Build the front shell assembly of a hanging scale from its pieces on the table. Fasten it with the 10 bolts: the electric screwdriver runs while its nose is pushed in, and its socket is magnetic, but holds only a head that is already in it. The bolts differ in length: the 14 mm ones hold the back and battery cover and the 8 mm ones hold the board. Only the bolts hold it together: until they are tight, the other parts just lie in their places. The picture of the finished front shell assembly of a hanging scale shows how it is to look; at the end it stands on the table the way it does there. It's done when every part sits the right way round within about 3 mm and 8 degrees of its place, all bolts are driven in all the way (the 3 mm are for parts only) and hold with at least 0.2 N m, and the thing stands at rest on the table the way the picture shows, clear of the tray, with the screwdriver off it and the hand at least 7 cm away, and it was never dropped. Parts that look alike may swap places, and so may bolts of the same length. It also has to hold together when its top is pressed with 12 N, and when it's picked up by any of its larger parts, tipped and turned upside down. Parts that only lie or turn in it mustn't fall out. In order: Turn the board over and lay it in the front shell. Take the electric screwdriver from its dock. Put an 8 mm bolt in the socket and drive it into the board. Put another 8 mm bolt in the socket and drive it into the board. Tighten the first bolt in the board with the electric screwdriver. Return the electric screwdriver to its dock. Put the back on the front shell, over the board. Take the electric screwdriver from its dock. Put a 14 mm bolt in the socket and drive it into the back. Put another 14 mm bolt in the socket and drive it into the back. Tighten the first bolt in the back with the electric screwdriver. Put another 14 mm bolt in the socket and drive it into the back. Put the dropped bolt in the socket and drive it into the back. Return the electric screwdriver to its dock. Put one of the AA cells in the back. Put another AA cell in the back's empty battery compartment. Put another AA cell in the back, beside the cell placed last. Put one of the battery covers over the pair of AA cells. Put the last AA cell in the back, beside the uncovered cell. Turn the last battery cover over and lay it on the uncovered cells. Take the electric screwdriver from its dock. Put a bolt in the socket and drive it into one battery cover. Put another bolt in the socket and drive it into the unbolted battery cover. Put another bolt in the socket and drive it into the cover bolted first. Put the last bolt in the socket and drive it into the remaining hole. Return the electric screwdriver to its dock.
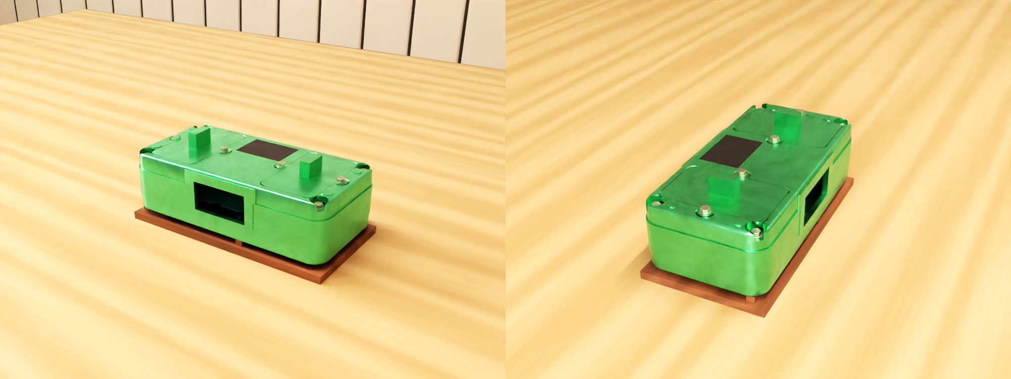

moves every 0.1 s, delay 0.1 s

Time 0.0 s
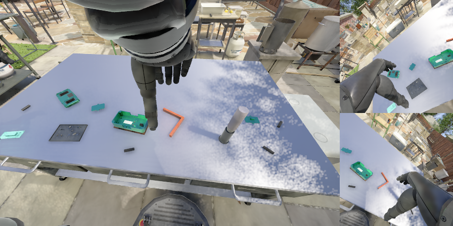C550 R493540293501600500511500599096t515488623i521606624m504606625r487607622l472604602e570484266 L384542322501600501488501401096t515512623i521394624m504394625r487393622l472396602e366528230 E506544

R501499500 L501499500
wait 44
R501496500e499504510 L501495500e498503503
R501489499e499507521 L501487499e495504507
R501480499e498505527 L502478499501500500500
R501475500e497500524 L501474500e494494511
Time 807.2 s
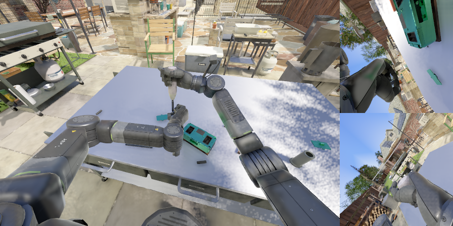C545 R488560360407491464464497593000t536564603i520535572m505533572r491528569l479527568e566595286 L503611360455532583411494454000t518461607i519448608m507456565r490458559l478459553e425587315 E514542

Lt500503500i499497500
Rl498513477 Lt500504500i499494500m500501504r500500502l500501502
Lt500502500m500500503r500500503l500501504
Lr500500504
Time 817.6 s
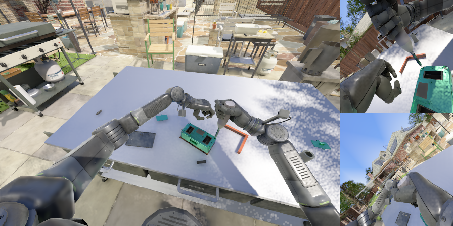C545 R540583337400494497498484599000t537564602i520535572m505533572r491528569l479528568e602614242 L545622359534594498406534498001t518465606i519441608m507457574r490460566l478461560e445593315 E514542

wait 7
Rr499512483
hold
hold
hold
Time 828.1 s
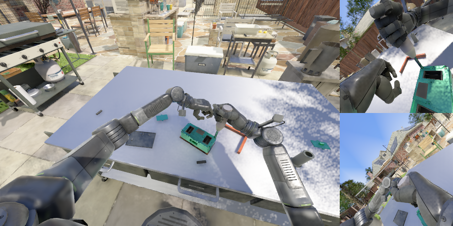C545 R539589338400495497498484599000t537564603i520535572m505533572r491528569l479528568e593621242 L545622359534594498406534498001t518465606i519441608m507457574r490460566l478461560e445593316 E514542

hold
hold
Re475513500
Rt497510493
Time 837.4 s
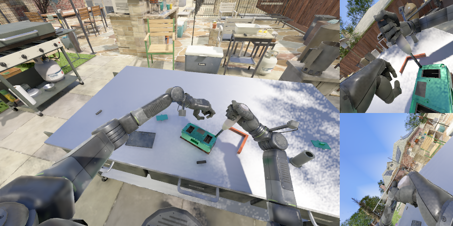C545 R556585339407463498503486599000t537565602i520535572m505533572r491528569l479528568e579627243 L545622359534594498406534498001t518465606i519441608m507457574r490460566l478461560e445593315 E514542

hold
Re490501504
hold
hold
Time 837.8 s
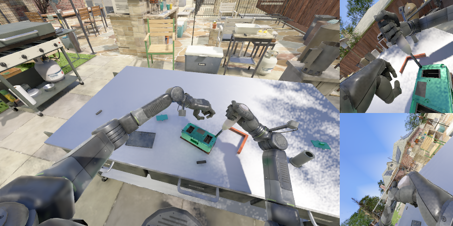C545 R556585339407463498503486599000t537564603i520535572m505533572r491528569l479528568e578627244 L545622359534594498406534498001t518465606i519441608m507457574r490460566l478461560e445593315 E514542

hold
hold
hold
hold
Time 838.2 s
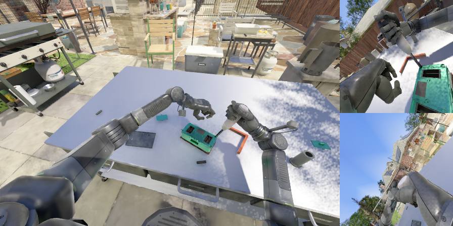C545 R556585339407463498503486599000t537564603i520535572m505533572r491528569l479528568e577627244 L545622359534594498406534498001t518465606i519441608m507457574r490460566l478461560e445593315 E514542

Rt497510494
hold
hold
Rm500510485
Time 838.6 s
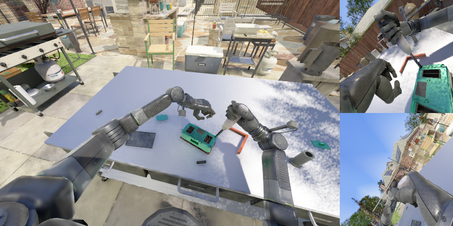C545 R556585339407463498503486599000t537564603i520535572m505533572r491528569l479528568e577627244 L545622359534594498406534498001t518465606i519441608m507457574r490460566l478461560e445593315 E514542

hold
hold
Rt497510493
hold
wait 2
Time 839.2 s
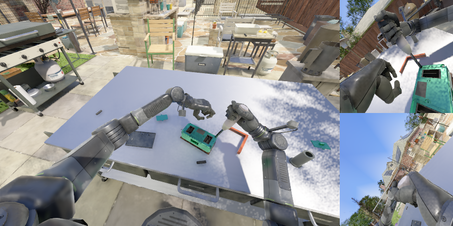C545 R556585339407463498503487599000t536565602i520535572m506533572r491528569l479528568e577627244 L545622359534594498406534498001t518465606i519441608m507457574r490460566l478461560e445593315 E514542

hold
hold
hold
hold
hold
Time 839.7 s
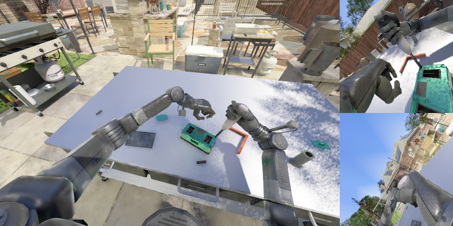C545 R556585339407463498503487599000t536565602i520535572m506533572r491528569l479528568e577627244 L545622359534594498406534498001t518465606i519441608m507457574r490460566l478461560e445593315 E514542

hold
hold
hold
Rt497509495
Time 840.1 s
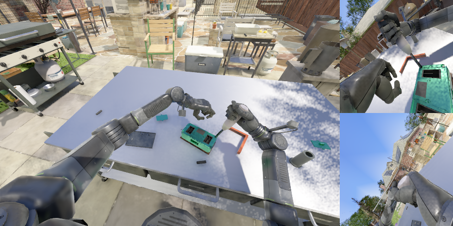C545 R556585339407463498503487599000t536565602i520535572m506533572r491528569l479528568e577627244 L545622359534594498406534498001t518465606i519441608m507457574r490460566l478461560e445593315 E514542

hold
hold
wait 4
Rt498509494
hold
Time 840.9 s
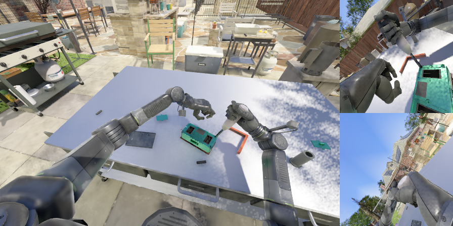C545 R556585339407463498503487599000t537565602i520535572m506533572r491528569l479528568e577627244 L545622359534594498406534498001t518465606i519441608m507457574r490460566l478461560e445593315 E514542

Rl498513478
hold
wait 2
Rl499513478
hold
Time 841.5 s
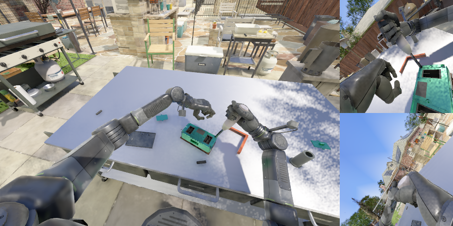C545 R556585339407463498503487599000t537565602i520535572m506533572r491528569l479527568e577627244 L545622359534594498406534498001t518465606i519441608m507457574r490460566l478461560e445593315 E514542

hold
hold
Rt497509494r498512483
hold
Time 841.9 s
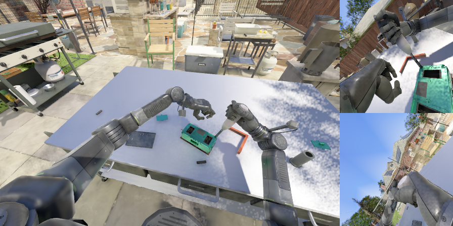C545 R556585339407463498503487599000t537565602i520535572m506533572r491528569l479528568e576627244 L545622359534594498406534498001t518465606i519441608m507457574r490460566l478461560e445593315 E514542

hold
hold
Rt497509495
hold
hold
hold
Rl498513478
hold
hold
Rl499513478
hold
hold
Rr499512483
Rl498513478
hold
Rm499510484
hold
hold
Rl499513478
hold
hold
hold
hold
hold
hold
hold
Rl498513478
Rm500510485
hold
hold
hold
hold
Rr498512483
hold
hold
Rl499513478
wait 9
Rr499512483
hold
hold
Ri501509480
hold
Rl498513478
hold
hold
hold
hold
hold
hold
hold
hold
Rl499513478
Rt497510494
hold
hold
Ri502509480
hold
hold
Rr498512483
hold
Rt497510493
hold
hold
hold
Rm500510484
hold
hold
Rl498513478
hold
hold
Rt498509495
Rr499512483
hold
hold
hold
Rl499513478
hold
hold
hold
hold
hold
hold
hold
hold
Rt497510493
hold
hold
hold
hold
Rl498513478
hold
Rt497509495r498512483
hold
hold
hold
Rl499513478
hold
hold
hold
hold
hold
hold
Rm499510485
Rl498513478
hold
hold
Rr499512483
hold
hold
R499497499m500510485 L499497499500499500500
R500495499 L497493499500497500500
R501492499e509497500 L494486500499494501500
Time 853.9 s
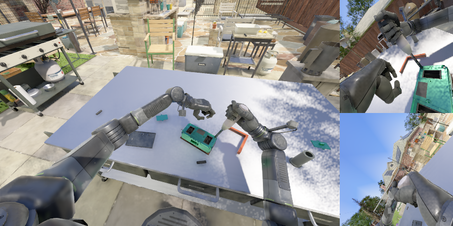C545 R556585339407462498503487599000t537565602i520535572m505533572r491528569l479527568e576627244 L545622359534594498406534498001t518465606i519441608m507457574r490460566l478461560e445593315 E514542

R503487499l499513478 L490476501498490503500
R503482499 L486470502497485504500
R503475499 L482473501497479505500
R502470499500500499500 L478482500496475506500
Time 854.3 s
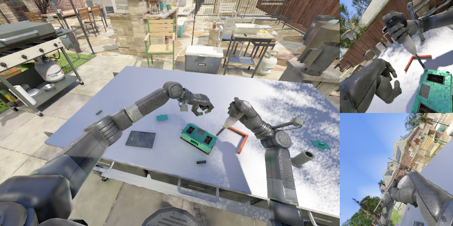C545 R557581339407462498503487599000t537565602i520535572m505533572r491528569l479528568e579626244 L542614360531595500406531484001t518465606i519441608m507457574r490460566l478461560e439590317 E514542

R502465500500499498500t497510494 L476490500495473506500
R504464503499498497500 L476496501495473506500
R508464507499498494500 L477499501495472506500
R512466510498497492500 L477499501495472507500
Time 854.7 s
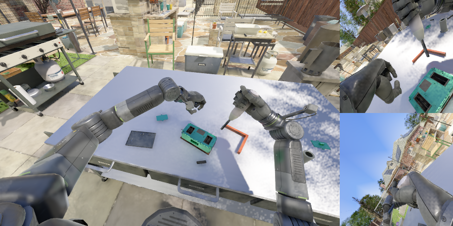C545 R559567340407465497501488599000t537565603i520535572m505533572r491528569l479528568e585623248 L532610361521598505418521446001t518465606i519441608m507457574r490460566l478461560e431587317 E514542

R515467512498496490500 L476498502495472507500
R515466512498495489500 L476500503495472507500
R514466512498495489500 L477507503496473506500
R513467512497496490500 L479518502496475506500
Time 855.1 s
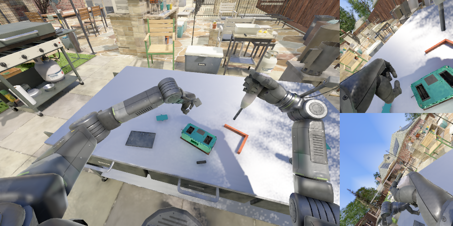C545 R564556344403475492495490599000t537565603i520535572m505533572r491528569l479528568e595611258 L523610363512599505440511421001t518465606i519441608m507457574r490460566l478461560e429586317 E514542

R512470511497497490500 L482534501496480505500e502511496
R510473510498497491500t497510493 L485547501497484504500
R507478508499497493500 L488551501498488504500
R505482507499498494500l498513478 L491546500498491503500
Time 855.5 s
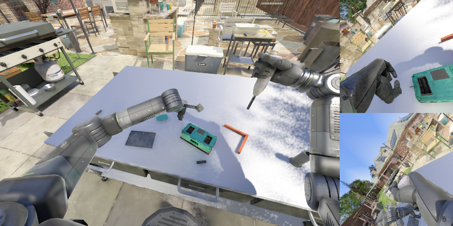C545 R569545349402487488488495599000t537565602i520535572m505533572r491528569l479528568e602596267 L515622364504600502466504406001t518465606i519441608m507457574r490460566l478461560e430590315 E514542

R503487504499499495500i501509480 L495532499499494502500
R502490502 L496519498500496501500
L498507499
Rr498512483 L498501499500499500500
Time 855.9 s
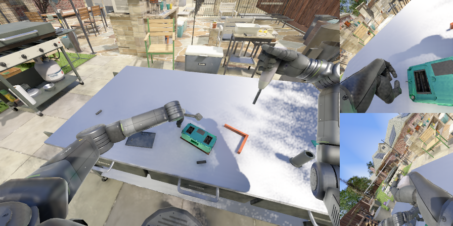C545 R571540351401492485486497599000t536565602i519535572m505533572r491528569l479527568e603589271 L513637364501600501475501403001t518465606i519441608m507457574r490460566l478461560e431596312 E514542

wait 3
Rt497509495
Rl499513478
R498498499500499499500
hold
hold
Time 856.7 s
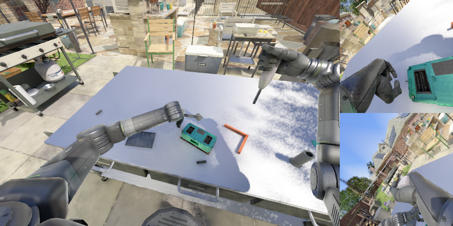C545 R571540352401492485485497599000t536565603i519535572m505533572r491528569l479528568e603588271 L513637364501600501476501403001t518465606i519441608m507457574r490460566l478461560e431597312 E514542

R499498498
Ri502509480
hold
hold
Rr499512483
hold
hold
hold
hold
hold
Rt497510494
hold
hold
Rm500510484
Rt497510493l498513478
hold
hold
hold
hold
hold
hold
hold
Rt498509494l499513478
hold
hold
hold
hold
Rt497509495
hold
hold
hold
hold
hold
Rr498512483
hold
Rm500510485
hold
hold
hold
Rl498513478
hold
hold
hold
hold
Rl499513478
hold
hold
hold
hold
hold
Rr499512483
hold
hold
Rm499510485l498513478
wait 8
Rl499513478
Rt497510494
hold
hold
Rm500510484
hold
hold
Rt497510493
hold
Rr498512483
hold
hold
hold
hold
Rl498513478
hold
hold
Rm500510485
Rt497509495
hold
hold
Rl499513478
hold
hold
hold
hold
Rr499512483
hold
hold
hold
hold
hold
hold
hold
Rt497510494
hold
Rl498513478
hold
hold
hold
Rt497510493
hold
hold
hold
hold
hold
Rl499513478
Rt498509494
L499500500500501500500
Rr498512483 L500500500500503500500
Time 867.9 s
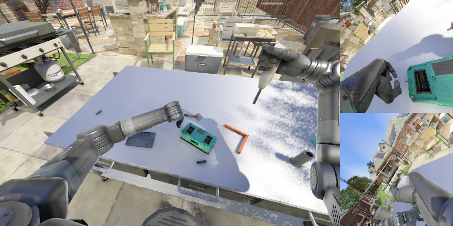C545 R571540351402492485485497599000t537565602i520535572m506533572r491528569l479528568e603588271 L513637364501600501476501403001t518465606i519441608m507457574r490460566l478461560e431597312 E514542

L500502500500506500500
L500504500500511499500
L500507500500515499500
L500509500500518499500e491495500
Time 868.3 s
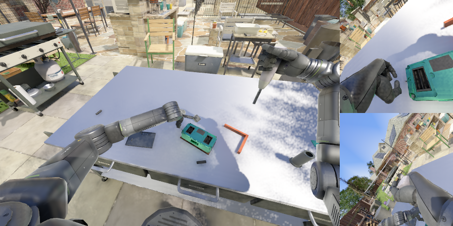C545 R571540351402492485485497599000t537565602i520535572m506533572r491528569l479528568e603588271 L513639364501600501465501406001t518465606i519441608m507457574r490460566l478461560e430596312 E514542

Rt497509495 L501509500500518500500
L501508501501517500500
L501506500500515499500
L500504501500511499500
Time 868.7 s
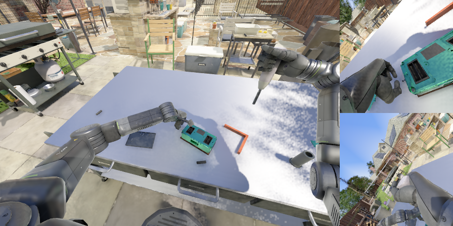C545 R571540352401492485485497599000t537565602i520535572m506533572r491528569l479528568e603589271 L514643365501600501443501418001t518465606i519441608m507457574r490460566l478461560e427595312 E514542

L499501500500506499500
Rm499510484
Rl498513478 L499499499
hold
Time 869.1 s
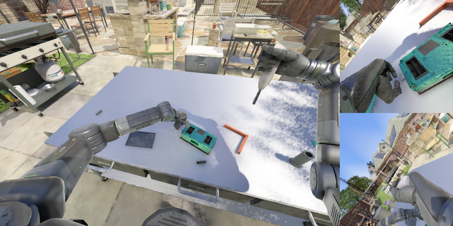C545 R571540352402492485485497599000t537565602i520535572m505533572r491528569l479527568e603589271 L514644365502600500437501422001t518465606i519441608m507457574r490460566l478461560e426595312 E514542

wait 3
L500499499
L501501497
L503504496
L505507494
Rr499512483l499513478 L507509493500500501500
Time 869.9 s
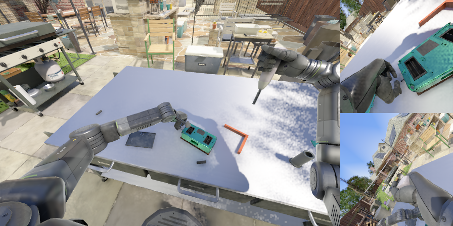C545 R571540352402492485485497599000t537565602i520535572m505533572r491528569l479527568e603589271 L515645364502600500437501422001t518465606i519441608m507457574r490460566l478461560e426595311 E514542

Rm500510485 L505508495
L502506497
L499505500
L499505500
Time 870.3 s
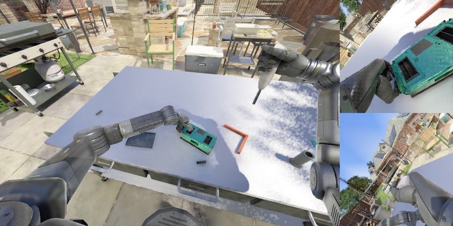C545 R571540352402492485485497599000t537565602i520535572m505533572r491528569l479528568e603589271 L517649363500600500437500422001t518465606i519441608m507457574r490460566l478461560e428597311 E514542

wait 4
L499499499
hold
hold
hold
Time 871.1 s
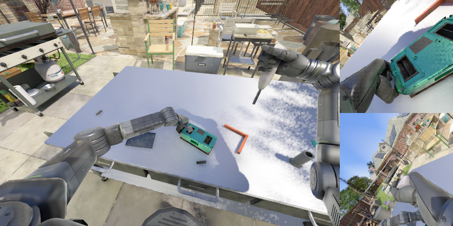C545 R571540352402492485485497599000t537565602i520535572m505533572r491528569l479528568e603589271 L517650363501600500437501422001t518465606i518441608m507457574r490460566l478461560e429598311 E514542

hold
L499500499i499500501
Rt496510494
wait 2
Rl498513478
hold
Lt500497500i500503500
Lt500496500i501505500
hold
Lt500497500i501505500
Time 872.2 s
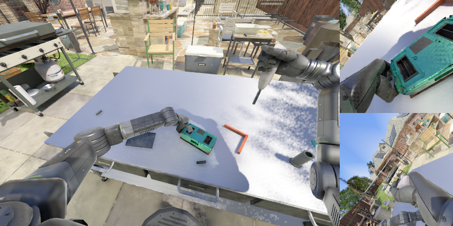C545 R571540352402492485485497599000t536565603i520535572m505533572r491528569l479527568e603589271 L517650363501600500437501422000t518462606i519444608m507457574r490460566l478461560e429598311 E514542

Lt500497500
Rt497510493 Lt500501500i499500500
L499500499t500499498i500501499m500500499r500500499l501500499
Rl499513478 L499498499i500502499m500500497r500500497l501500497
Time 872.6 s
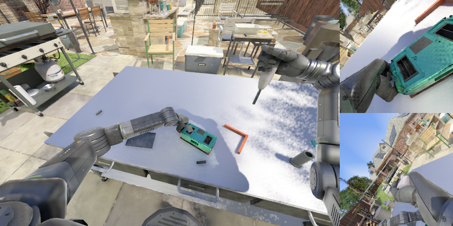C545 R571540352402492485485497599000t536565602i520535572m505533572r491528569l479527568e603589271 L517650363501600500437501422000t518461607i519447608m507457574r490460566l478461560e429598311 E514542

Rt498509494 L499496499t500498498
Rr498512483 L499494500t500498499m500500497r500500497l500500497
L499493500m500500497r500499497
Lm500500497l500499498
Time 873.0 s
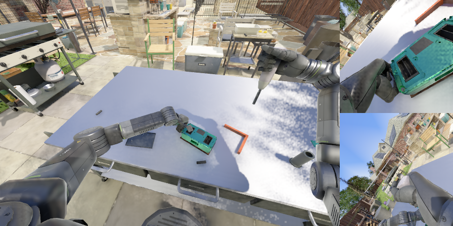C545 R571540352402492485485497599000t537565602i520535572m505533572r491528569l479528568e603589271 L517650363501600500437500422000t517461606i519448608m507457571r490460563l479461557e429598311 E514542

Lr500499498
Lm500499498l500499499
hold
Rt497509495 Li500502499
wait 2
Lt500498500
L499497499
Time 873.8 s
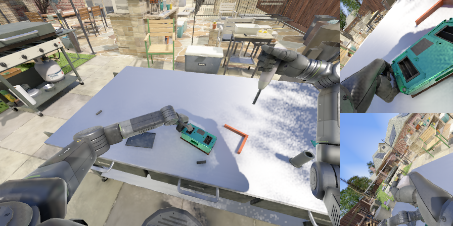C545 R571540352402492485485497599000t537565602i520535572m505533572r491528569l479528568e603589271 L517649363501600500437500422000t517461606i519448608m507456567r490459560l479460554e428597311 E514542

L497493500t500499500m500501501
L496488501r500500501l500500501
L494485502i500501499m500500502
L495485501r500500502l500501502
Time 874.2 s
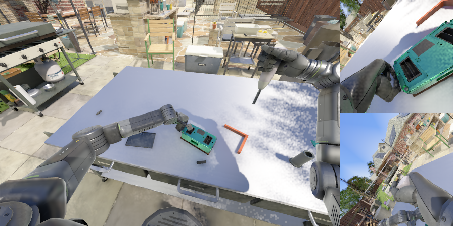C545 R571540352402492485485497599000t537565602i520535572m505533572r491528569l479528568e603589271 L516647363501600500437500422000t517460606i519447608m507456568r490459560l479460554e428596311 E514542

Lt501500500m499500502
Rl498513478 L498496499r500500502
Lm500500502l501500501
Lt499500500
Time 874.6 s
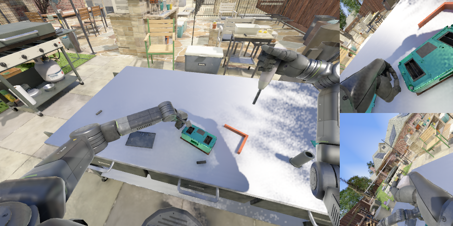C545 R571540352402492485485497599000t537565602i520535572m505533572r491528569l479528568e603589271 L515643364501600500437500422000t518461606i519447608m506456570r490459562l478461557e426595312 E514542

Rr499512483
Lm500500501
hold
Lr500501501
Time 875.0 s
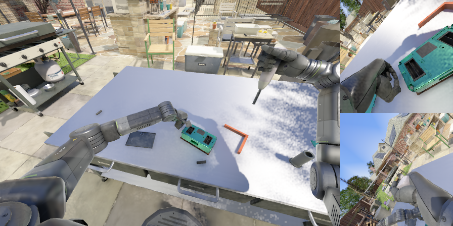C545 R571540352402492485485497599000t537565602i520535572m505533572r491528569l479527568e603589271 L515643364501600500437500422000t517461606i519447608m507456571r490459563l479461557e426595312 E514542

hold
Rl499513478 Ll500500501
hold
Rm500510484
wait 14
Rl498513478
hold
Rt497510494
Rl499513478
hold
hold
Rl498513478
Rt497510493
Rm500510485r498512483
hold
Lt501499500
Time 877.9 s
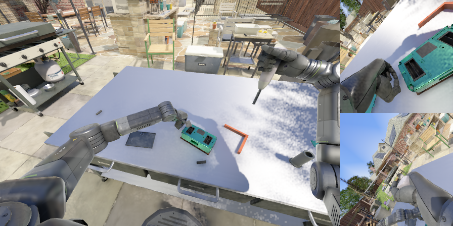C545 R571540352402492485485497599000t537565602i520535572m506533572r491528569l479527568e603589271 L515643364501600500437500422000t517461606i519447608m507457571r490460564l479461558e426595312 E514542

hold
hold
Rl499513478
hold
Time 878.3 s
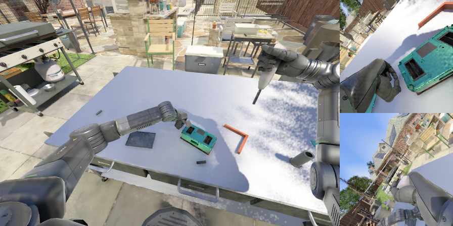C545 R571540352402492485485497599000t537565602i520535572m506533572r491528569l479527568e603589271 L515643364501600500437500422000t518461607i519447608m507457571r490460564l479461558e426595312 E514542

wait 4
Rt497509495
hold
hold
Lt499500500
hold
Rm499510485
Lt500499499
hold
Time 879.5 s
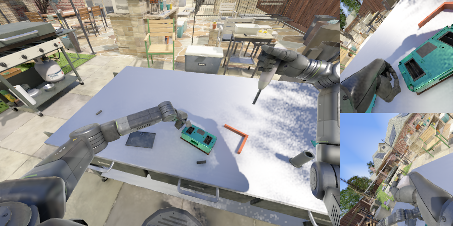C545 R571540352402492485485497599000t537565603i520535572m506533572r491528569l479528568e603589271 L515643364501600500437500422000t517461607i519447608m507457571r490460564l479461558e426595312 E514542

Rl498513478
hold
hold
R496498499i501510481r499512483 L499497499
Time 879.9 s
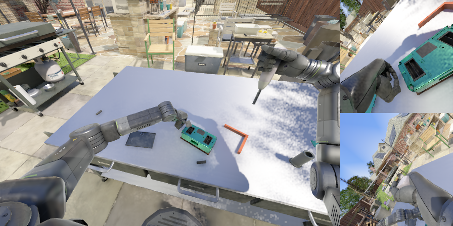C545 R571540352402492485485497599000t537565603i520535572m505533572r491528569l479527568e603589271 L515643364501600500437500422000t517461606i519447608m507457571r490460564l479461558e426595312 E514542

R491497501 L500494499
R481498503 L500489500
R468498506t498509494 L499483500501501501500
R455499508 L498480499504501503500e499489507
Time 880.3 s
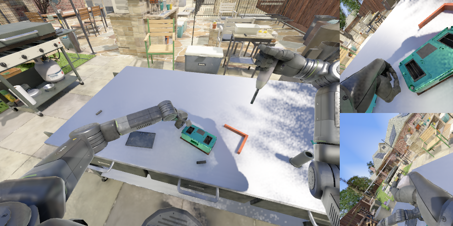C545 R568540352402492485485497599000t536565603i519535572m505533572r491528569l479527568e602589272 L515641364501600500437500422000t517461606i519447608m507457571r490460564l479461558e426594312 E514542

R446498511m500510484 L497481497507502507500
R443498512l499513478 L496485496510503511500
R442497512501500498500e478501513 L495486495512504514500
R442497511 L495485495514504516500
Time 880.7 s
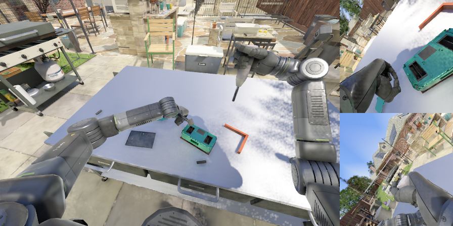C545 R549540357402492484485497599000t537565602i519535572m505533572r491528569l479527568e595591276 L514634363492599509435501424000t517461606i519447608m507457571r490460564l479461558e426590314 E514542

R441496511 L494485495515504517500
R441497512e480493514 L495484494515504517500
R441498513i502509480e481490514 L494485494514504517500
R442499514500501499500t497509494 L495485494514504516500
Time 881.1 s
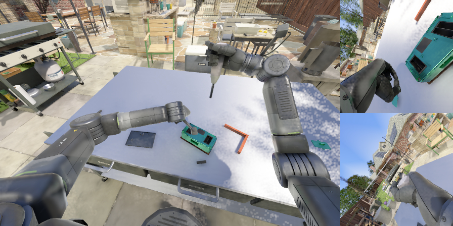C545 R525539362402493484484497599000t537565602i519535572m505533572r491528569l479528568e585591282 L511628362471591529431501428000t517461606i519447608m507457571r490460564l479461558e429586317 E514542

R442500514m500510485 L494487494515504517500
R442499513 L494487494515504517500
R442499512e466488514 L494487495515504517500
R446500509e474485512 L494486495514504516500
